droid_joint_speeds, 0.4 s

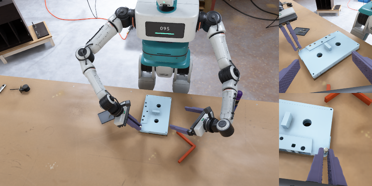R joints 71 38 -89 76 -70 57 -63, 533 -97 53, 0 57 -82, 100 0 0, 11. L joints 63 22 -47 41 106 -108 79, 506 122 155, -43 -73 -53, -86 51 0, 128. Torso joints 355. Base. Camera 1151 72 1210, -59 -14 -80, -16 99 -5

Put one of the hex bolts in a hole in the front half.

[0.00, 0.00, 0.01, -0.02, 0.01, 0.01, -0.02, 1.00, 0.00, 0.00, 0.00, 0.00, 0.00, 0.00, 0.00, 0.00, 0.000, 0.000, 0.000, 0.000]
